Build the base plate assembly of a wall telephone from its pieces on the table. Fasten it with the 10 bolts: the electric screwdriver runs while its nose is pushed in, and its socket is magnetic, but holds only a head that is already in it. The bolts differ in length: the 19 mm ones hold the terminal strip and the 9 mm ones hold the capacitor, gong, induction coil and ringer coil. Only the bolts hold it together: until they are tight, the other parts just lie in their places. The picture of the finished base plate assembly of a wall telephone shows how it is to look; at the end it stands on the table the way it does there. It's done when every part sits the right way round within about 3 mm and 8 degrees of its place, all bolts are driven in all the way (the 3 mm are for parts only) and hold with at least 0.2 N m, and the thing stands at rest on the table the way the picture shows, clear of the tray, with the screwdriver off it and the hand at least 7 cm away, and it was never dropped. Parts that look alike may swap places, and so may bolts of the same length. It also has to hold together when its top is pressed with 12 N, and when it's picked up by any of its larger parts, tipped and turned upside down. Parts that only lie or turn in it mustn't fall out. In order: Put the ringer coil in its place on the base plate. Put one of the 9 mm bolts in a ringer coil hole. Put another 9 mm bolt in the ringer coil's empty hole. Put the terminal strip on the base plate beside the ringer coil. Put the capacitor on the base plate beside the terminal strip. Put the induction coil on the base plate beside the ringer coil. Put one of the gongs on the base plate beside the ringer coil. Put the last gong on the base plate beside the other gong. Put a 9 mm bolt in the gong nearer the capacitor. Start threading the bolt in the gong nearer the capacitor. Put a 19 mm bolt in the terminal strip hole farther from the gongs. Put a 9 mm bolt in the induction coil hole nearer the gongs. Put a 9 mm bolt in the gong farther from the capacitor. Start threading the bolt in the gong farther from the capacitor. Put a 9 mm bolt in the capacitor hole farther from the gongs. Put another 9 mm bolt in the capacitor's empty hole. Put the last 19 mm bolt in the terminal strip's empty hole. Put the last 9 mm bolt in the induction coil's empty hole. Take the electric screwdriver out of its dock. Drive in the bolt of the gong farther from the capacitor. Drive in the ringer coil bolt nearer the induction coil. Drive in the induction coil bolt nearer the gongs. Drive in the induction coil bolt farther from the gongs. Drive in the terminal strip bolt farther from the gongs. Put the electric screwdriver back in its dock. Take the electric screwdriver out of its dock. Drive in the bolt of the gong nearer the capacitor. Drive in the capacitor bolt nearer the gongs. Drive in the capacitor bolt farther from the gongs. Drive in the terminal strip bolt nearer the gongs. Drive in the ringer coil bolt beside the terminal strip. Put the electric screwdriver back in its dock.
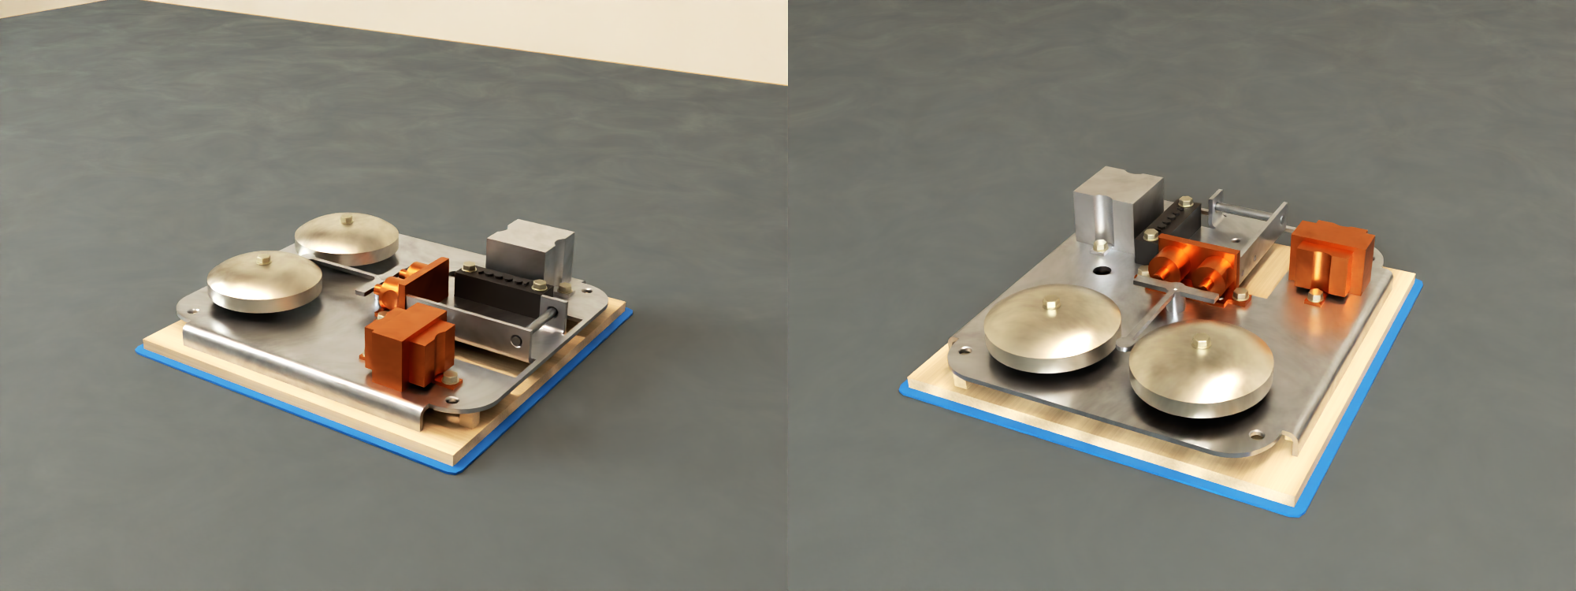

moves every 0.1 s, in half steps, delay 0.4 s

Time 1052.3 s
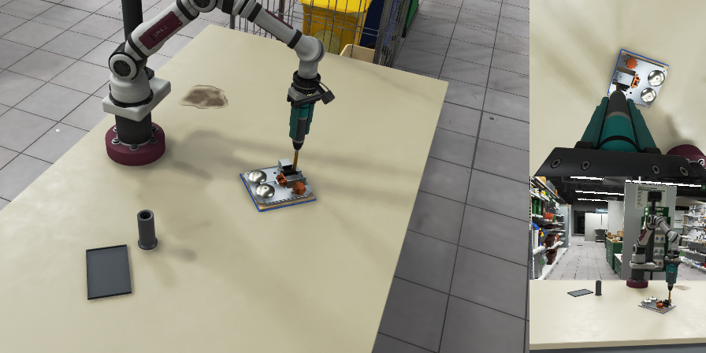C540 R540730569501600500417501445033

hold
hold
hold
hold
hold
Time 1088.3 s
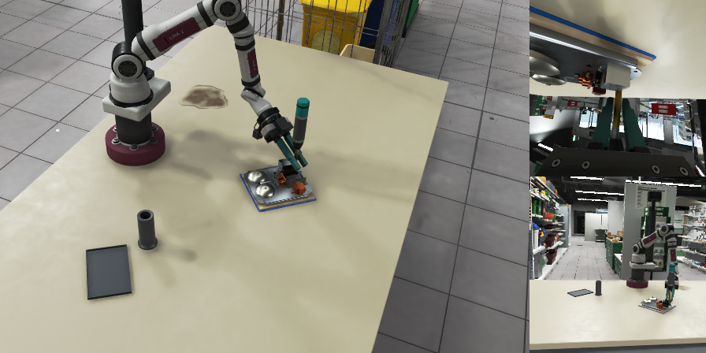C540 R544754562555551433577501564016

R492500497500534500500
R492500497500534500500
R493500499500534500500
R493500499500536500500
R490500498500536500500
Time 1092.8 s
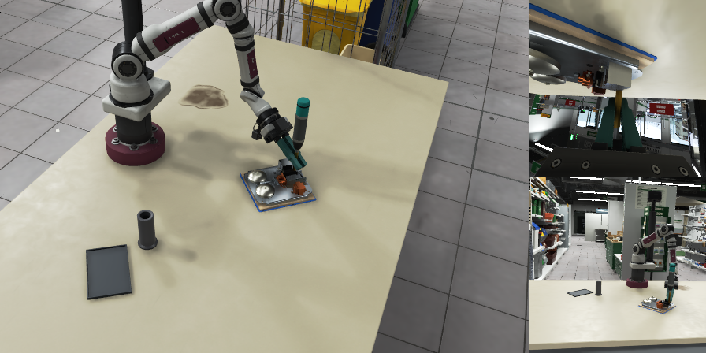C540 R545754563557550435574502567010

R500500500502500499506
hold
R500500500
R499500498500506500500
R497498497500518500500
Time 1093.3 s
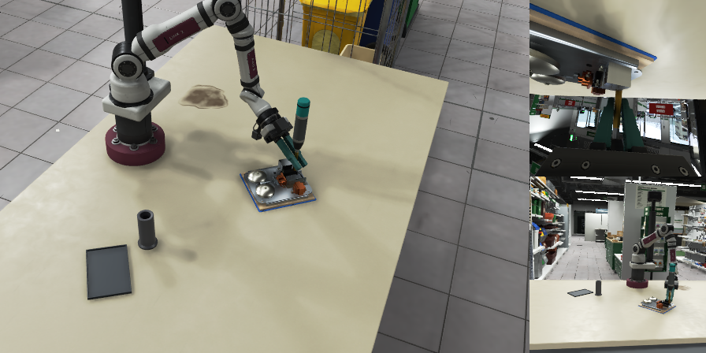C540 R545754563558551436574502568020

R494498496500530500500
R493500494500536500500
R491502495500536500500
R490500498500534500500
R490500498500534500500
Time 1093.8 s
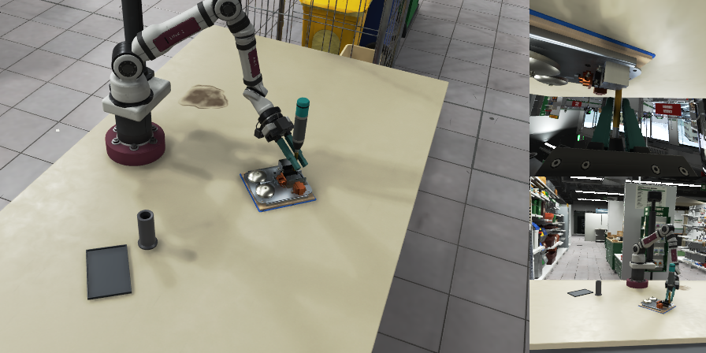C540 R544753562551551431580502560016

R492500497500536500500
R492500497500536500500
R492500497500534500500
R492500497500534500500
R493500499500534500500
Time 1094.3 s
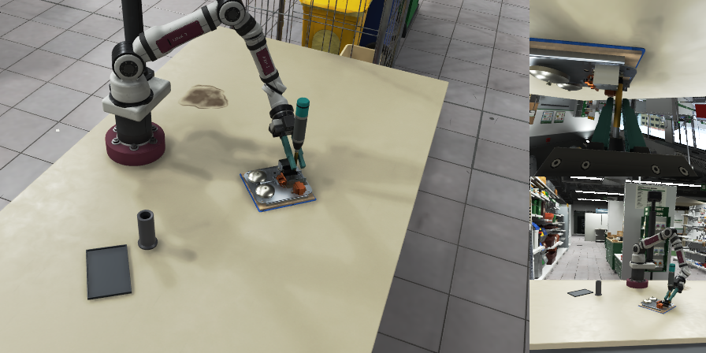C540 R542754561525551418595501530016

R491500500500534500500
R491500500500534500500
R492500501498530501500
R496500502497516499500
R498502501499504498500
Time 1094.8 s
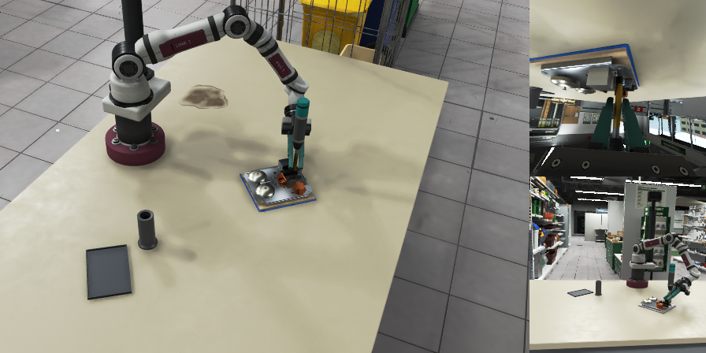C540 R539754561496551414600502497016

hold
hold
hold
hold
hold
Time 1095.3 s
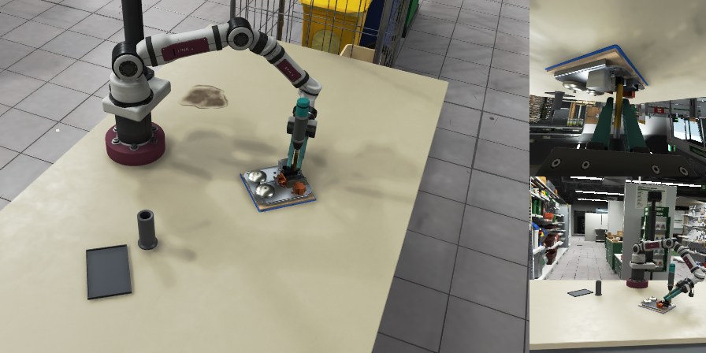C540 R538754561482551416598501479016

hold
hold
hold
R500500500500500500484
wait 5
R502500499501494502500
R505500498501482502500
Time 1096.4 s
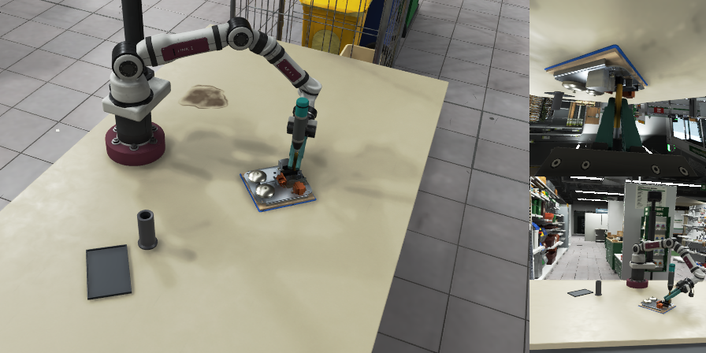C540 R538754561482551416598501480010

R508500499500470500500
R508500499498466501500
R508500499500466500500
R509500500500466500500
R509498500500466500500
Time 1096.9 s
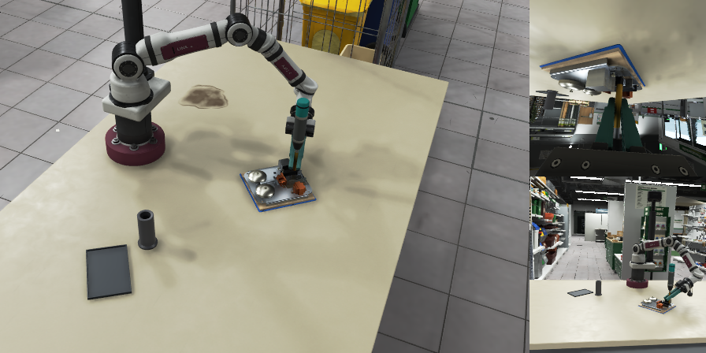C540 R539754561490551415599502489010

R509498500500466500500
R510498502499466498500
R510498502500466500500
R511498504500466500500
R509498505500466500500
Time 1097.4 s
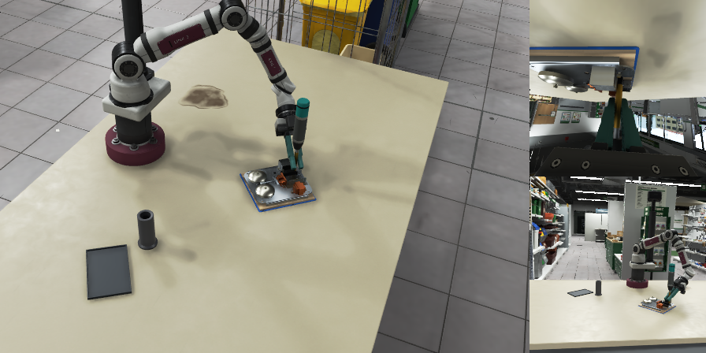C540 R541754561519551416597502523010

R509498505500466500500
R509498505500468500500
R507498506500474500500
R503498503500486500500
hold
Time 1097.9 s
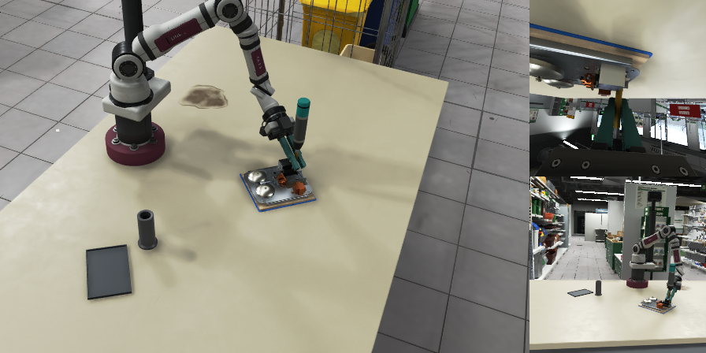C540 R544754562546551427584502554010

hold
hold
hold
hold
hold
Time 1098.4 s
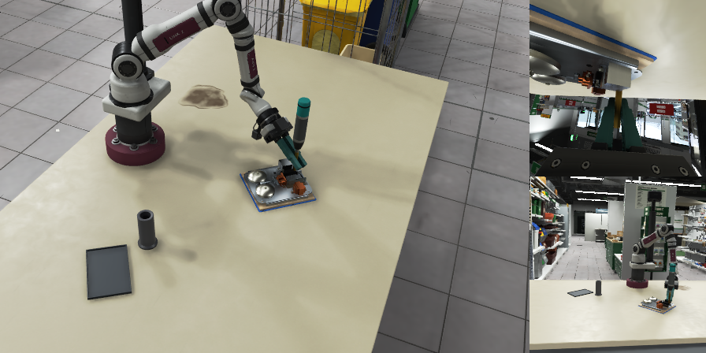C540 R545754563557551435574502567010

R503498501502500499514
R503498501502500499506
R500500500
hold
hold
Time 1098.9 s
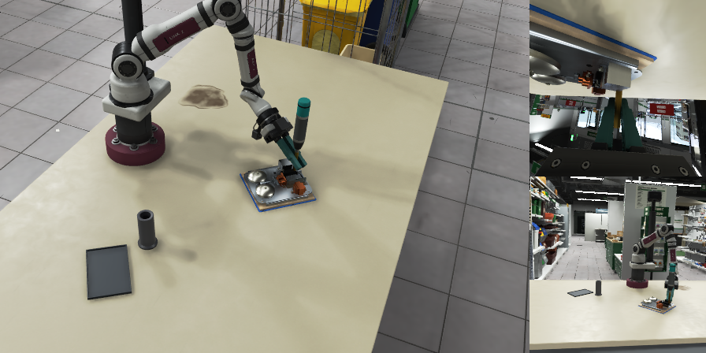C540 R545754563557551435574502567010

hold
R499500498500506500500
R496500495500520500500
R493500494500532500500
R491500495500536500500
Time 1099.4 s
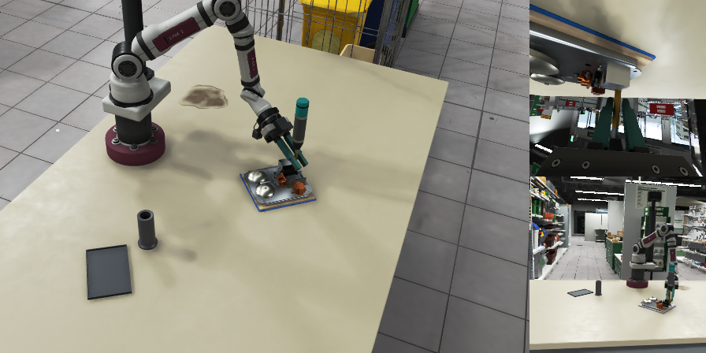C540 R545754563557551436574501567016

R491500495500536500500
R491500495500534500500
R491500495500534500500
R492498497500536500500
R492498497500536500500
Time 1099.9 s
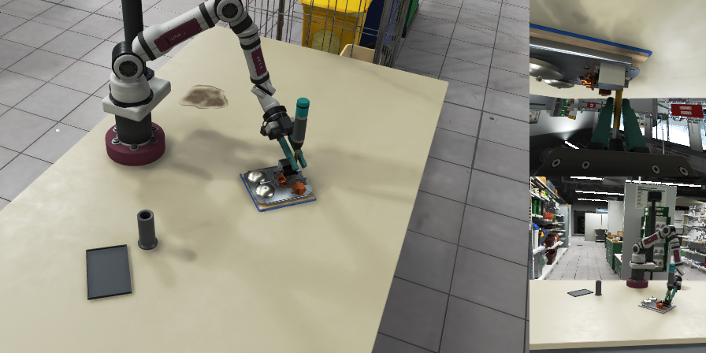C540 R543754562540551424588501547016

R490500498500534500500
R491502500498534501500
R493502499498534501500
R493500499499534498500
R491500500499534498500
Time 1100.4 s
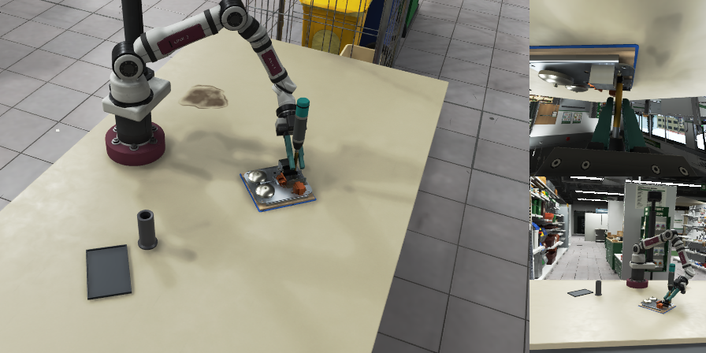C540 R541753561513551415599501515016

R492500501500528500500
R496500500500514500500
hold
hold
hold
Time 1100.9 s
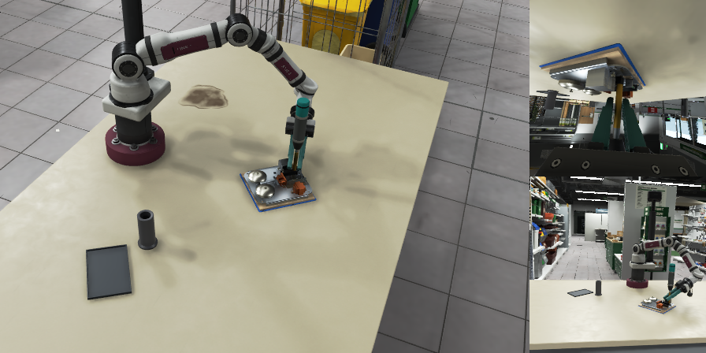C540 R538754561484551415599501483016

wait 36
R500500500500500500484
hold
hold
hold
R500500500500498500500
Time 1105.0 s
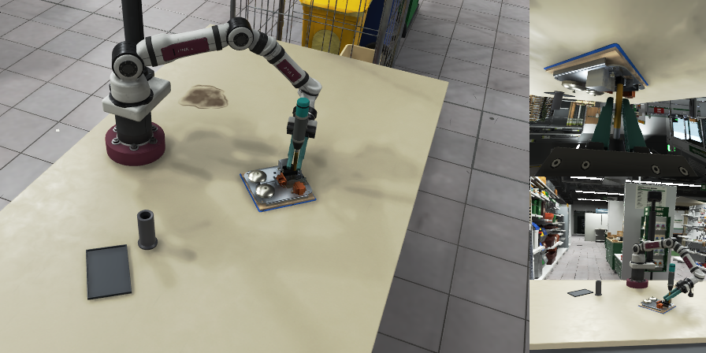C540 R538754561482551416598501479016

R504500500500486500500
R509500500501472502500
R509498500501466502500
R509498500500466500500
R510498502499466498500
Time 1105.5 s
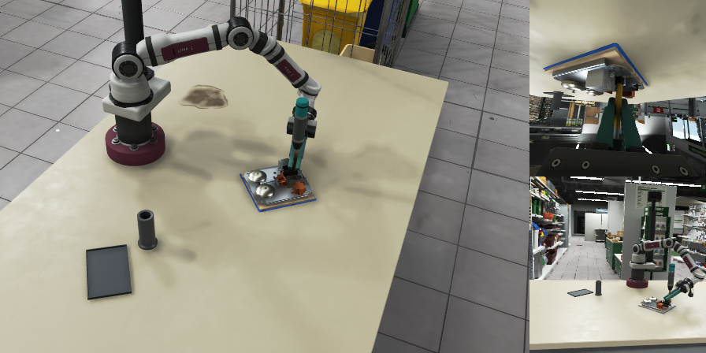C540 R538754561484551415598501481010

R510498502500466500500
R510498502500466500500
R510498502500466500500
R508498503500466500500
R509500505500466500500
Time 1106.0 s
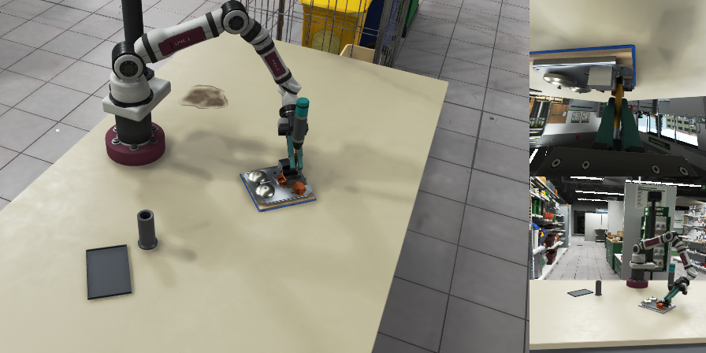C540 R541754561512550414599501514010

R509500505500466500500
R509500505502466499500
R506500504502468499500
R504500505500470500500
R503500503500482500500
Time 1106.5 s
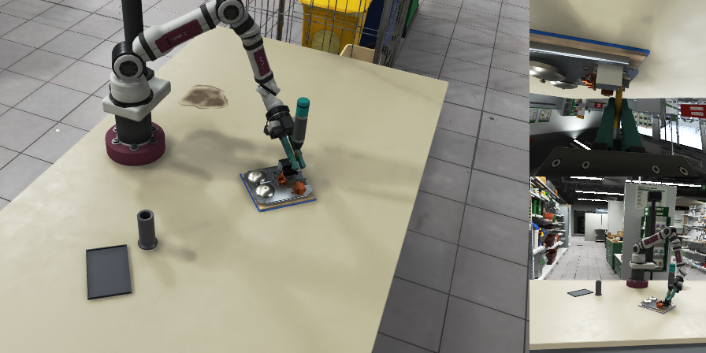C540 R543754562539550423588502547010

R501500502
hold
hold
hold
hold
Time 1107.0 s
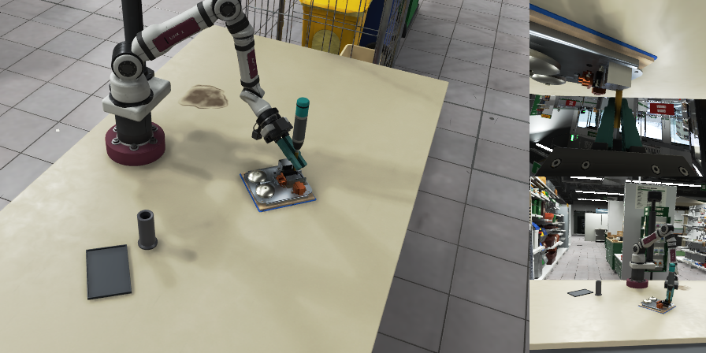C540 R545754563557551435574502567010

R500500500502500499514
R500500500502500499507
hold
hold
R500500500500502500500
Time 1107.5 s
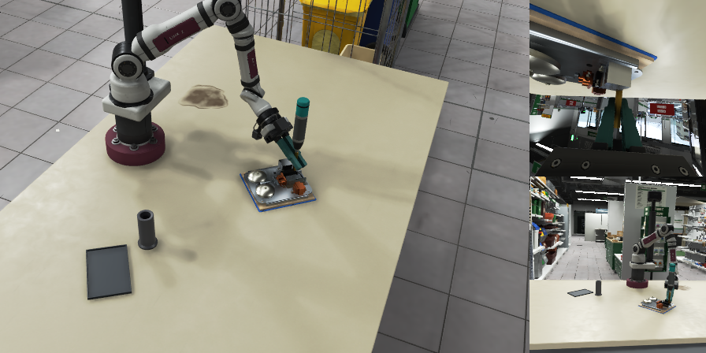C540 R545754563557551435574502567010

R497500497500514500500
R495500493500528500500
R493500494500534500500
R494500496500536500500
R494500496500536500500
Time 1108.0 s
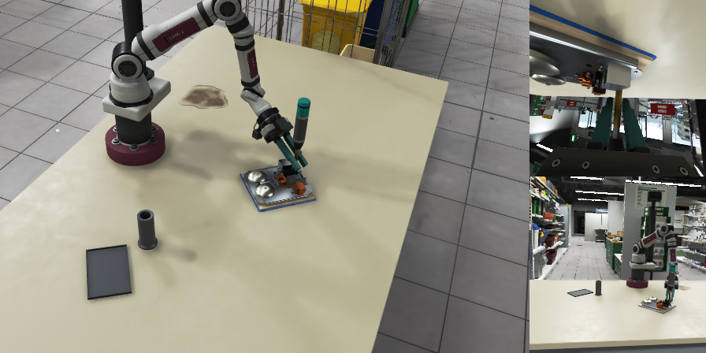C540 R544754563556551434576502565017

R492500497500534500500
R492500497500534500500
R492500497500534500500
R491500500500536500500
R491500500500536500500
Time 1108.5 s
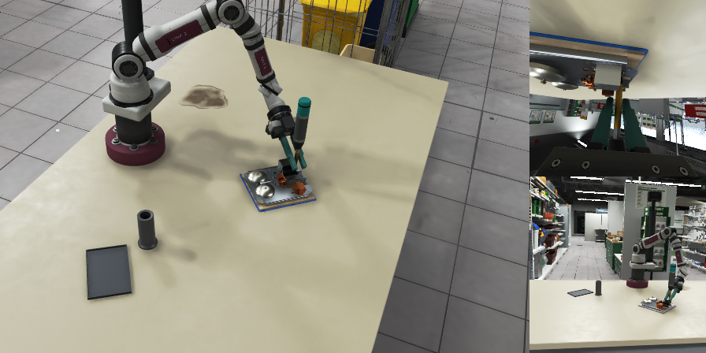C540 R543754561532551420593502538017

R491500500500534500500
R491500500499534498500
R491500500497534499500
R491500500500532500500
R496500500500520500500
